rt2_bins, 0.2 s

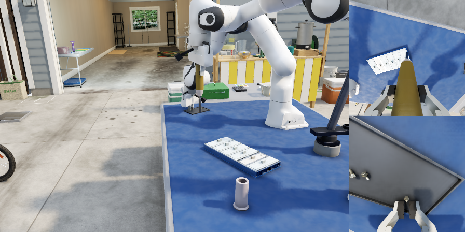R 514 -675 776, 0 1 -100, 55 84 1, 8. L 539 -104 1118, 1 -1 -100, 21 -98 1, 35. Camera 710 1047 1322, -5 -94 -33, -100 6 -3

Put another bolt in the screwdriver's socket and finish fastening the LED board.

0 129 128 128 128 128 128 239 128 128 128 128 128 128 176
